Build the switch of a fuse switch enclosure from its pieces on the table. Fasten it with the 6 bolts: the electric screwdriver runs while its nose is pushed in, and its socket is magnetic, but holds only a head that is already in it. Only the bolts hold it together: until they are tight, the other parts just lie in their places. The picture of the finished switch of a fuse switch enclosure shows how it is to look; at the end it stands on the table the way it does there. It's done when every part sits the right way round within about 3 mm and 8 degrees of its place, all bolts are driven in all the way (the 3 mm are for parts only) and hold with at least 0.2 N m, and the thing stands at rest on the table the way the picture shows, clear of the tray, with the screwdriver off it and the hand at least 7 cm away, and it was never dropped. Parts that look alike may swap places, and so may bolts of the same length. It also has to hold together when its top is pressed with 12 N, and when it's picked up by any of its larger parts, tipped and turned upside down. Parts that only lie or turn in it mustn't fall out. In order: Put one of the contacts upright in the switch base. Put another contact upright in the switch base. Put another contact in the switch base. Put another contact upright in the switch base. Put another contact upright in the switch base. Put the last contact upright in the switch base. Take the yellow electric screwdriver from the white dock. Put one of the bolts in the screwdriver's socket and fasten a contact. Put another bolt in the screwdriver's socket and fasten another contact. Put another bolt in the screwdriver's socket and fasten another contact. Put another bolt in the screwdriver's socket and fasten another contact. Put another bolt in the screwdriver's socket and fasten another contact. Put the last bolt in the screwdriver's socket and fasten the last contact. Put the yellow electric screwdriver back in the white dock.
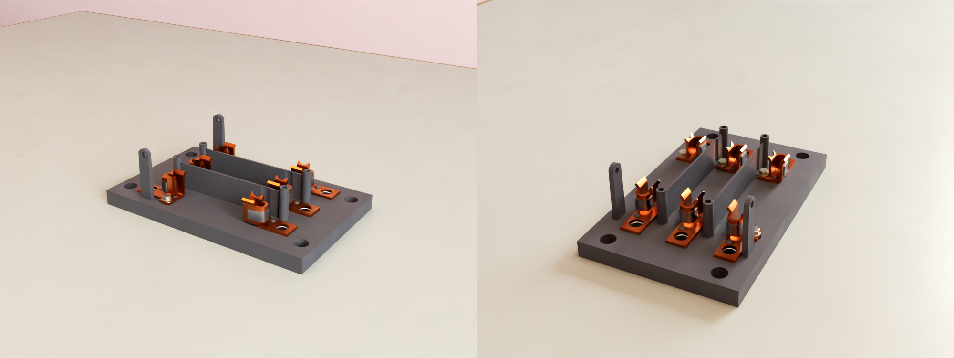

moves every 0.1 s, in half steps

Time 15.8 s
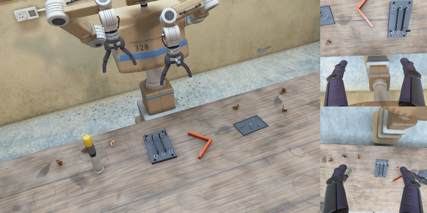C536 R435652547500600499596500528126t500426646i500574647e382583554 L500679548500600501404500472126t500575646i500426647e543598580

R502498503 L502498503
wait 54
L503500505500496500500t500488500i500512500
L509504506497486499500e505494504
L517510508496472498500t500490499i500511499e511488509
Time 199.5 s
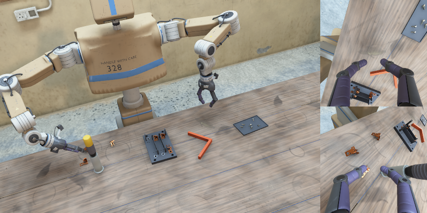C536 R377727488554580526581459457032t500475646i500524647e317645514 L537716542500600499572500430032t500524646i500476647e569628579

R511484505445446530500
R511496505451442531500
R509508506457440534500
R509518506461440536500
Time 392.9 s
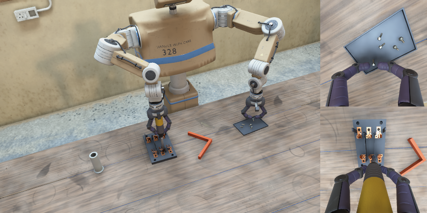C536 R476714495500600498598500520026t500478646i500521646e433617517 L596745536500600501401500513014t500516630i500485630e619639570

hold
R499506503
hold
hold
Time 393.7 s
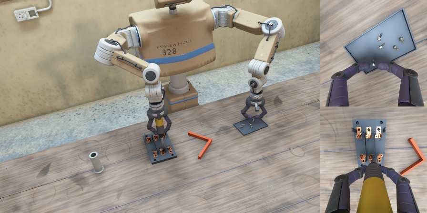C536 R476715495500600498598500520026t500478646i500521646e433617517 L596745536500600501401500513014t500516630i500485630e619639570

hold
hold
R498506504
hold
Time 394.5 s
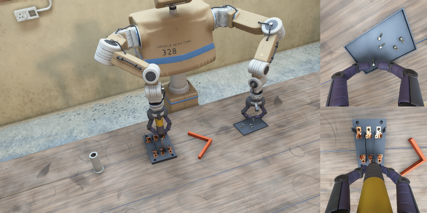C536 R476715495500600498598500520026t500479645i500521646e433618517 L596745536500600501401500513014t500516630i500485630e619639570

hold
R498506501
hold
R499506503
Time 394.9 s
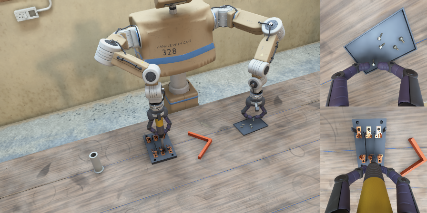C536 R476715494500600499598500520026t500479645i500521646e433618517 L596745536500600501401500513014t500516630i500485630e619639570

hold
R498506504
hold
hold
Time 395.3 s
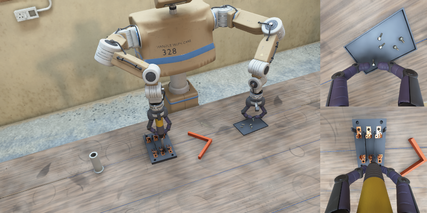C536 R476715495500600498598500520026t500479645i500521646e433618516 L596745536500600501401500513014t500516630i500485630e619639570

R498506504
hold
R498508504
R498510504
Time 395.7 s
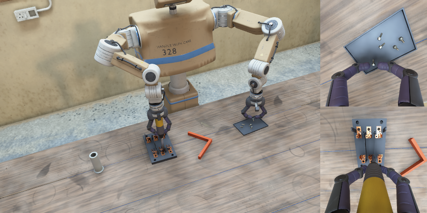C536 R476716495501600498598500520026t500479645i500521646e433618516 L596745536500600501401500513014t500516630i500485630e619639570

R498512504
R499514503502502499500
Ri500468485e501522494
R498516501
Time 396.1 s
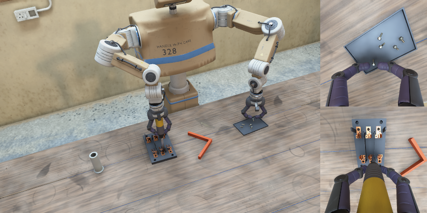C536 R476716494501600499598500520026t500478645i500521646e433619516 L596745536500600501401500513014t500516630i500485630e619639570

R497518502
R498518504
hold
hold
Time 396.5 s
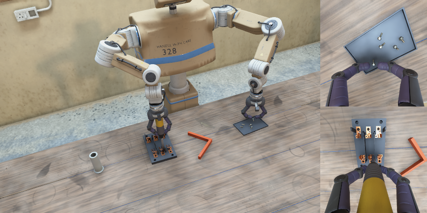C536 R477716494501600499598500520026t500478645i500521646e433620516 L596745536500600501401500513014t500516630i500485630e619639570

hold
hold
hold
hold
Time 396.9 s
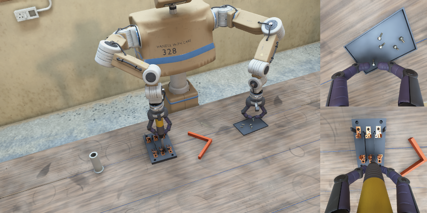C536 R477716494501600499598500520026t500478645i500521646e433620516 L596745536500600501401500513014t500516630i500485630e619639570

hold
hold
hold
hold
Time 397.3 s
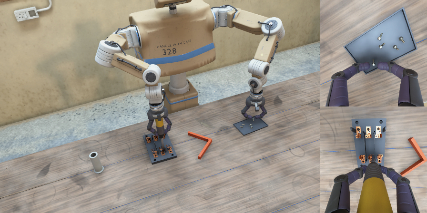C536 R477716494501600499598500520026t500478645i500521646e433620516 L596745536500600501401500513014t500516630i500485630e619639570

hold
hold
R499446503499484498500
R500334500499460498500
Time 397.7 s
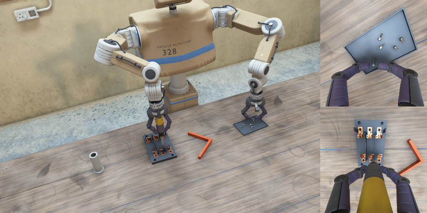C536 R477709494501600499596500527026t500478645i500521646e433617517 L596745535500600501401500513014t500516630i500485630e619639570

R501312502499458498500 L499494503500500500500
R501386509
hold
hold
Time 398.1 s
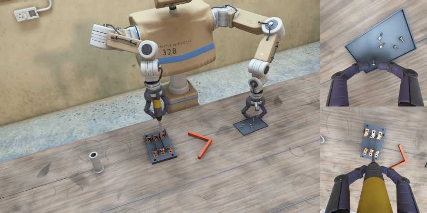C536 R477688494502600498591499541026t500478645i500521646e431604522 L596744536500600501401500513014t500516630i500485630e619639570

hold
hold
hold
hold
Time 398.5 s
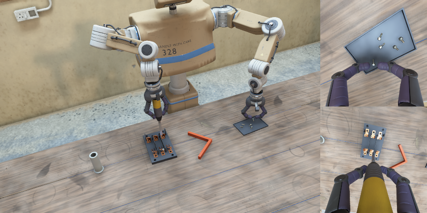C536 R477689494501600499591499541026t500478645i500521646e431604522 L596744536500600501401500513014t500516630i500485630e619639570

hold
hold
hold
hold
Rt500522491
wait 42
Ri500468484
hold
hold
hold
hold
hold
hold
hold
hold
hold
hold
hold
hold
hold
hold
hold
hold
hold
hold
hold
hold
hold
hold
hold
hold
hold
hold
hold
hold
hold
hold
hold
hold
hold
R500496507501502497500
R501500516502510492500e486502500
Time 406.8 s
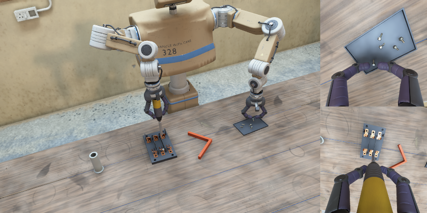C536 R477689495503600499592498540026t500478645i500521646e430604522 L596745535500600501401500513014t500516630i500485630e619639570

R503504529503520486500
R506508544504532478500
R509514557509542470500
R513522566515554461500
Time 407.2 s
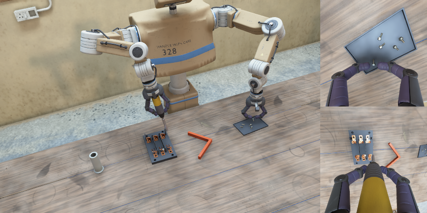C536 R479692504520598500597481515026t500478645i500521646e418608523 L596745536500600501401500513014t500516630i500485630e619639570

R517528568521560457500
R520532566529560457500
R524536561535560459500e429572519 L499498503
R525538555541558460500
